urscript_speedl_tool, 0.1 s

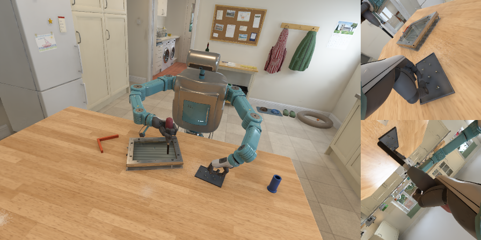R 17 477 705, 43 0 -90, 90 1 43, 0, tips 35 62 104, 20 35 71, 5 34 71. L 261 710 712, 1 100 1, 98 -1 -22, 2, tips 18 -34 106, 18 -59 107, 6 -44 73. Base. Camera 1501, 5 48 87, 99 -10 0

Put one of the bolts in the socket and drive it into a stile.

speedl(in_tool([0.000, 0.000, 0.000, 0.00, 0.00, 0.00]), a=5) # right
rq_move(255) # right
set_thumb([0.000, 0.000, 0.000]) # right
set_index([0.000, 0.000, 0.000]) # right
set_middle([0.000, 0.000, 0.000]) # right
speedl(in_tool([0.001, 0.003, 0.007, 0.00, 0.00, 0.00]), a=5) # left
rq_move(245) # left
set_thumb([0.000, 0.000, 0.000]) # left
set_index([0.000, 0.000, 0.000]) # left
set_middle([0.000, 0.001, 0.012]) # left
set_base([0.000, 0.000, 0.00])
